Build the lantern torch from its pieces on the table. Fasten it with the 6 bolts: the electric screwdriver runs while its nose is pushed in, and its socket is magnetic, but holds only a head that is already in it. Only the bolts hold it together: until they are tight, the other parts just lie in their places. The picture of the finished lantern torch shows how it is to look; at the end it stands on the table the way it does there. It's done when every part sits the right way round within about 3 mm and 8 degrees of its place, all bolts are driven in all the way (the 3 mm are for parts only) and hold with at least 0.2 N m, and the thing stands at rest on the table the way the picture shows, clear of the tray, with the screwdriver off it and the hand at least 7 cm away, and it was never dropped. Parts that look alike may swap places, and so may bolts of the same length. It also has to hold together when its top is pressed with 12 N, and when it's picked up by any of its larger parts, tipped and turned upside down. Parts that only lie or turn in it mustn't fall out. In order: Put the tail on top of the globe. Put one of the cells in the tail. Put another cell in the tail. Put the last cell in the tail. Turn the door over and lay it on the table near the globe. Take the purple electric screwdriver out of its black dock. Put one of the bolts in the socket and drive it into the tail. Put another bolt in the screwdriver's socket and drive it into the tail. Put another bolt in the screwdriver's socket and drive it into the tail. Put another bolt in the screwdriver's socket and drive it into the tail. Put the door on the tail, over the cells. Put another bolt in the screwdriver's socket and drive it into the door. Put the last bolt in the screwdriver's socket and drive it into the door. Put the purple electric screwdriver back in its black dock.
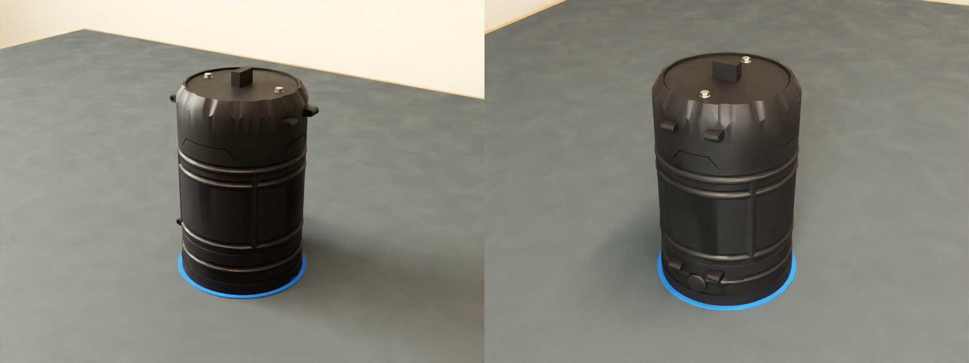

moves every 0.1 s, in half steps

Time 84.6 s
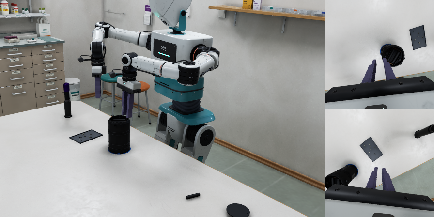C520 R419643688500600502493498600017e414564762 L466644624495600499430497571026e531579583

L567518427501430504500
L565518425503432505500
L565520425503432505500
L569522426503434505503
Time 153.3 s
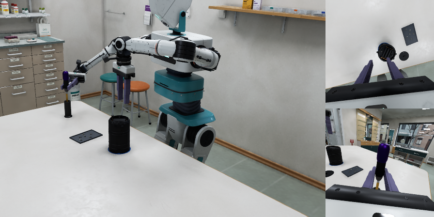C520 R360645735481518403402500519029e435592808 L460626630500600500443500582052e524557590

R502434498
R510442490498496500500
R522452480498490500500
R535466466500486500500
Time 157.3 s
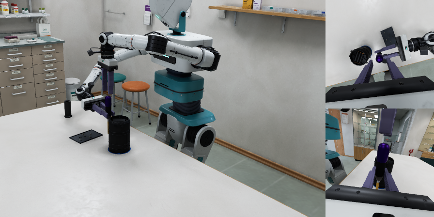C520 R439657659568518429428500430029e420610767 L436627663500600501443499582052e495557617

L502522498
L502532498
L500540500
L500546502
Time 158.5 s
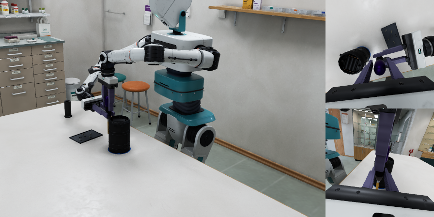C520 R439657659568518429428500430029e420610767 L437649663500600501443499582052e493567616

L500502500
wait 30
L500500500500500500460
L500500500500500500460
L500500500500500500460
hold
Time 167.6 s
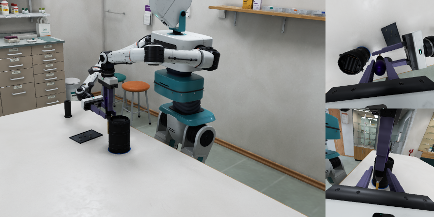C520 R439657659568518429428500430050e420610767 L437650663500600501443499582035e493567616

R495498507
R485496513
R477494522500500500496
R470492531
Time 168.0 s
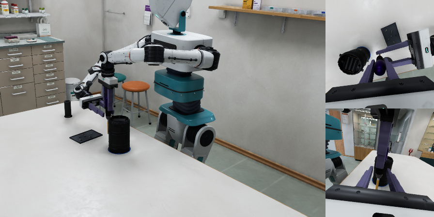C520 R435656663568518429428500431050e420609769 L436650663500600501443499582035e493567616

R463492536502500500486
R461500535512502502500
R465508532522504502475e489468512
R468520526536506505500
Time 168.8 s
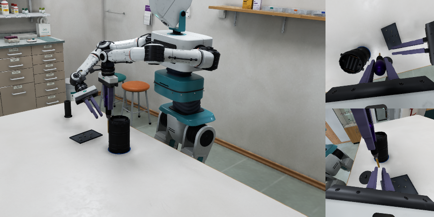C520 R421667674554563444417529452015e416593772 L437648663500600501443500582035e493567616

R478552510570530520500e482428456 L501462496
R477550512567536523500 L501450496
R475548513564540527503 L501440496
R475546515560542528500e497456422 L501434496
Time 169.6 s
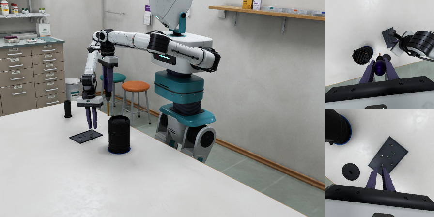C520 R411686680504600499403504524018e413576744 L437622661500600501443499582035e497556616

R491510506516514513500 L501436496
R497504504507508507500e503504484 L500442498
R502506502 L503458496e505482505
Re500502500 L499468496
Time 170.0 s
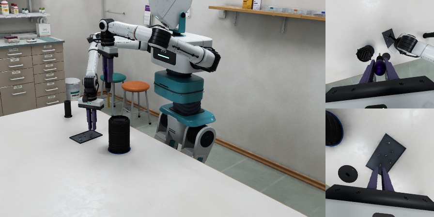C520 R410686680499600504404498529013e414577740 L437610660500600501443499582035e499550618

R500498498500500500500 L500476498e502484500
Re500506502 L502490500
Le500492498
hold
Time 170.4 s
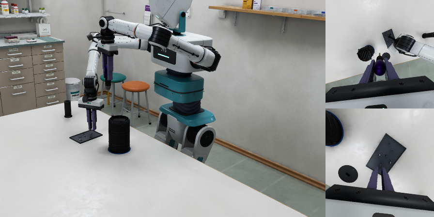C520 R410686680499600504404498528013e414577740 L437608660500600501443499582035e499548618

hold
hold
hold
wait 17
R500502500500502500500
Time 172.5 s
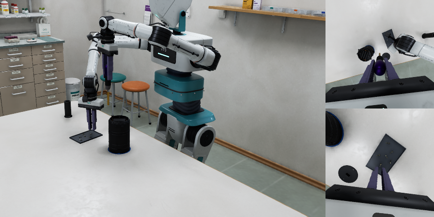C520 R410686680500600504404498528013e414577740 L437608660500600501443499582035e499548618

R498506500500506500500
R498510500500508500500
R500516500500512500500
R500518498500512500500
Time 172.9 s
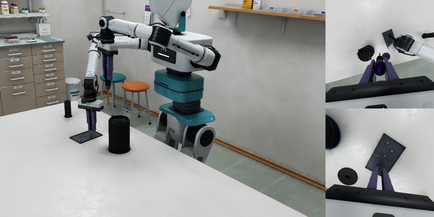C520 R410689680500600504406499535013e414579739 L437608660500600501443500582035e499548618

R500518498500510500500
R500514500500508500500
R500508500
hold
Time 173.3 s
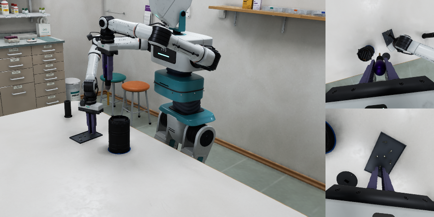C520 R410692680500600504408499540013e414581738 L437608660500600501443500582035e499548618

hold
R500500500
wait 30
R500500500500500500494
hold
hold
hold
hold
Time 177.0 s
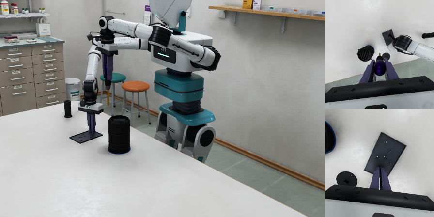C520 R410692680500600504408499540004e414581738 L437608660500600501443500582035e499548618

hold
hold
R498500498
hold
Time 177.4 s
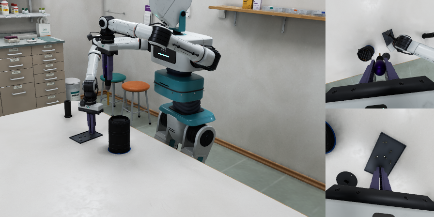C520 R410692680500600504408499540004e414581738 L437608660500600501443500582035e499548618

R501500496
R501500496
R498500498
R498502498
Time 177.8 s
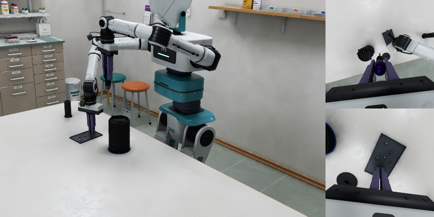C520 R410692679500600504408499540004e414581737 L437608660500600501443500582035e499548618

R500504498
R500504500500500500495
hold
hold
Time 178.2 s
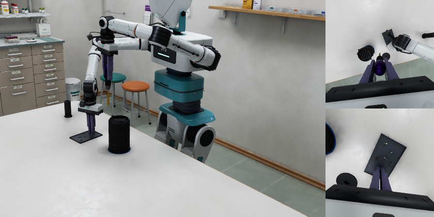C520 R410692679500600504408499540004e414581737 L437608660500600501443499582035e499548618

hold
hold
hold
R500500500
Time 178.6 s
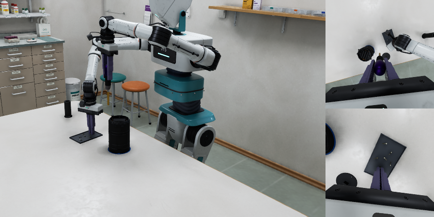C520 R410692679500600504408499540002e414581737 L437608660500600501443500582035e499548618

R502494500
R502484498498498500500
R505474495493494495500
R512466492486488489500
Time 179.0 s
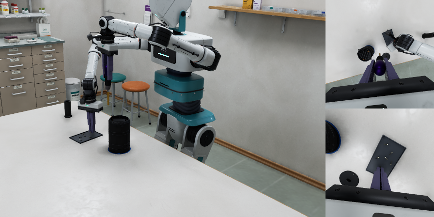C520 R411688678503600500407503537002e414580739 L437608660500600501443499582035e499548618

R519462485477478483500
R528458481466468475500
R537456475455462471500
R543454470445456469500
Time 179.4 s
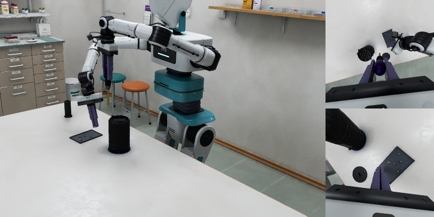C520 R418679673525594475404527507002e412582754 L437608660500600501443499582035e499548618

R545454470439454470500
R545452470432458473500
R543450470427462478500
R542448471424466481500
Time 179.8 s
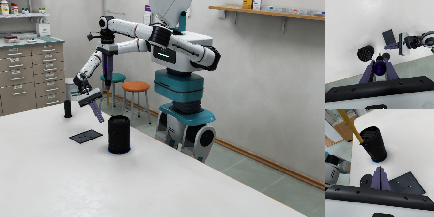C520 R427668666553565445415535460002e415596768 L437608660500600501443499582035e499548618

R539450475422472483500
R537452477421476487500
R534458480429482490500
R527466485443488491500 L500500500
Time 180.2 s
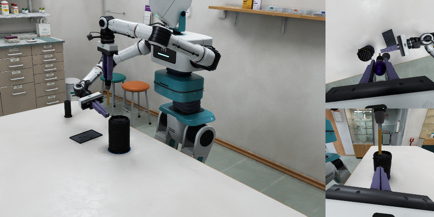C520 R435658661567524430426512433002e421612770 L437608660500600501443499582035e499548618

R521474488456494494500
R514482492470496496500
R509492496484498497500
R504498499
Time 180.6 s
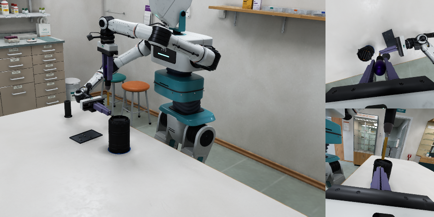C520 R437654659569508428428501430002e425619767 L437608660500600501443500582035e499548618

hold
R500500500
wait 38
L500500500
L502504500
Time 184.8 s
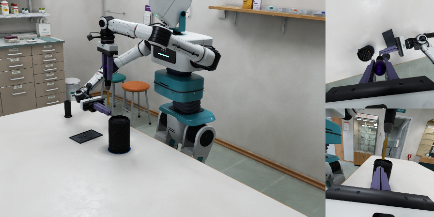C520 R437654659569508428428501430002e425619767 L437609660500600501443499582035e499548618

L504512501
L506520503
L506522503
L504518501
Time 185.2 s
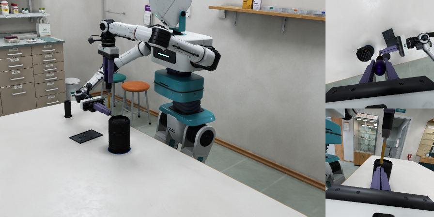C520 R437654659569508428428501430002e425619767 L438613660500600500443499582035e499550616

L502514500
L502510500
L500508500
L500508500
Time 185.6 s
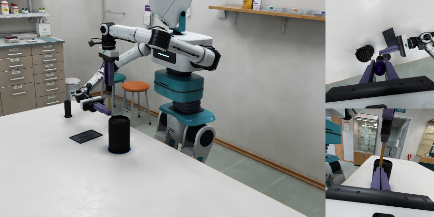C520 R437655659569508428428501430002e425619767 L438616660500600501443499582035e499551616

R500498500 L500508500
R500496500498500500500 L500508500
L500510500
L500512500
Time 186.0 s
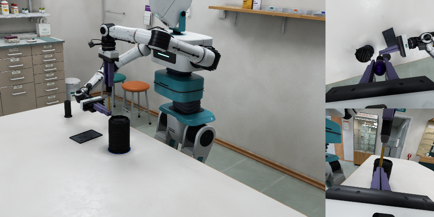C520 R437655659569509428428501431002e425619767 L438617660500600501443499582035e498552615

hold
hold
L502504500
L502500500
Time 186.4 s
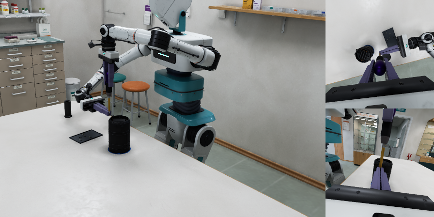C520 R437655659569509428428500431002e425619768 L438617660500600501443499582035e498552615

L500498500
L500498500
hold
hold
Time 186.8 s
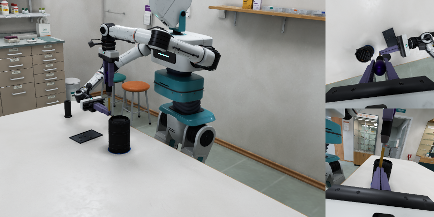C520 R437654659569508428428500430001e425619767 L438616660500600501443500582035e498551616

hold
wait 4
R500498500500500500514
R500498500500500500512
hold
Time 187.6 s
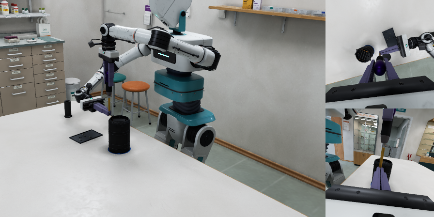C520 R437655659569509428428500430001e425619767 L438616660500600501443500582035e498551616

hold
hold
hold
hold
L500494500
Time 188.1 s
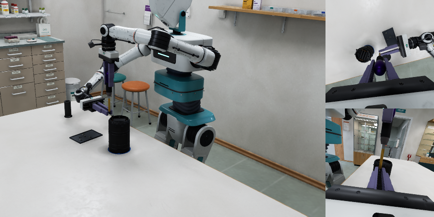C520 R437654659569508428428500430013e425619767 L438617660500600501443500582035e498552615

L500488500
L505484495
L511480488
L517482473
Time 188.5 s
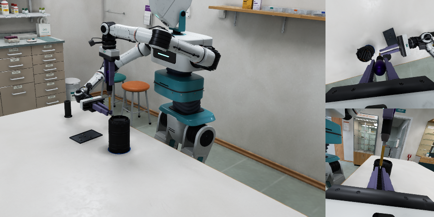C520 R437654659569508428428500430013e425619767 L440614659500600500443499582035e500550614

L526486460
L531492453
L531496453
L526500462
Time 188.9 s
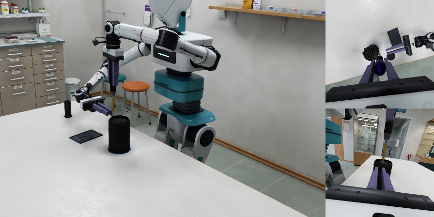C520 R437654659569508428428500430013e425619767 L446612649499600501443499582035e507550606

L517500475
L509500485
hold
hold
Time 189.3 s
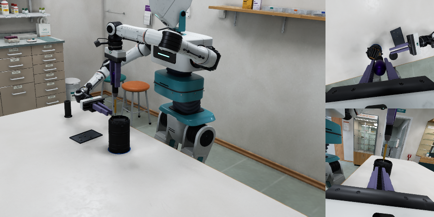C520 R437654659569508428428500430013e425619767 L448613645500600501443499582035e510551603

hold
hold
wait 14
L502500500e504494501
L502506500
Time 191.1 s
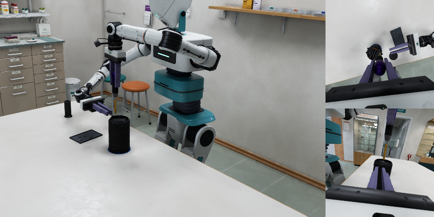C520 R437654659569508428428500430013e425619768 L448613645500600501443499582035e510550603

L500512500
L502518498
L502522498
L502518500
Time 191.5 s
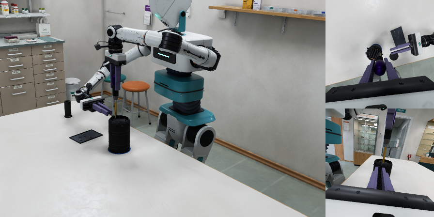C520 R437654659569508428428500430013e425619768 L448617645500600501443499582035e510552602

L500512500
L500506500
L500504500
hold
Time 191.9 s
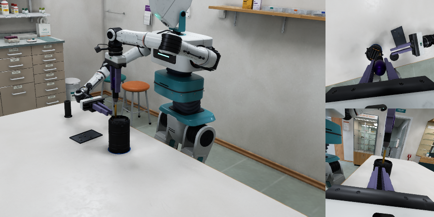C520 R437654659569508428428500430013e425619768 L448619645500600501443500582035e510553602

hold
L500500500
hold
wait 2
L500500502
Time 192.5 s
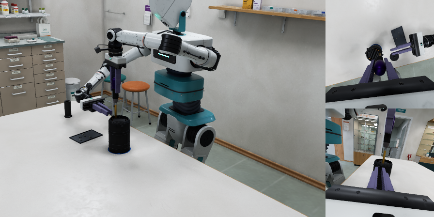C520 R437654659569508428428500430013e425619768 L448620645500600501443499582035e510553602

hold
hold
L500500500
hold
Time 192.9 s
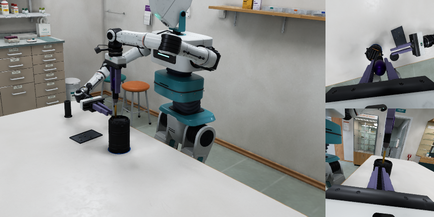C520 R437654659569508428428500430013e425619768 L448620645500600500443500582035e509553602

hold
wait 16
R500502500502500498500
R494506499513502498500 L500500500
R486512499527504497504e484472501 L500502500
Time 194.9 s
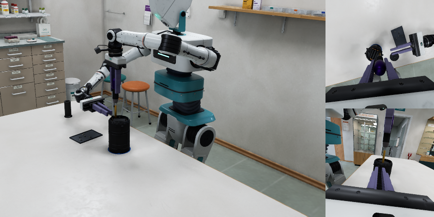C520 R437655659569511428428504431013e424619768 L448620645500600500443500582035e509553602

R477520502544506496500 L500504500
R467530502560512495500 L500506500
R461536503573518494500 L500506500
R455540503578524495500 L502510500
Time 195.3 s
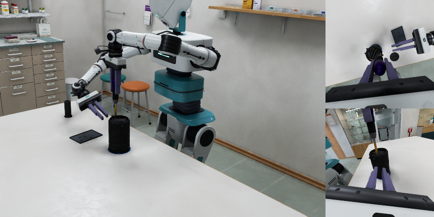C520 R430661660564538433423535446017e419608767 L448621645500600500443500582035e509554602

R450542505578530497500 L500510500
R450540507578536499500 L500510500
R449540509575542502500
R449542509570548507500e484432444
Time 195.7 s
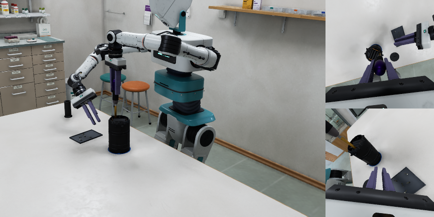C520 R419671662549573452416554496017e414594758 L448622645500600500443500582035e509554602

R447542508567552511503
R446540508564556514500
R447540510560560518500 L500510500
R449536511553560522496
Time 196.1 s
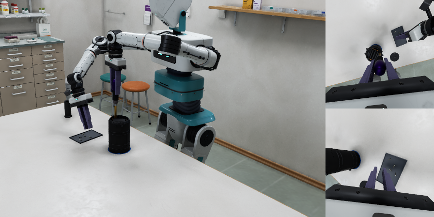C520 R408680665525594478422533554020e413582742 L448622645500600500443500582035e509554602

R453532509546556525500
R462526507536548523500e519500434
R473520505525534517506e514518460 L502510500e502502498
R483512505516522511500
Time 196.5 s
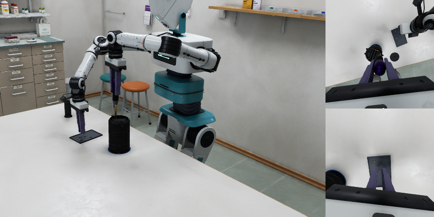C520 R399685667504600501444502583016e417581728 L448622645500600500443500582035e509555602

L500508500
R500504500
L500510500
hold
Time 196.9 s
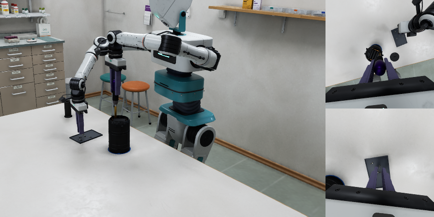C520 R398686667502600503448498585016e418581726 L448622645500600500443500582035e509554602

hold
hold
hold
L500510500
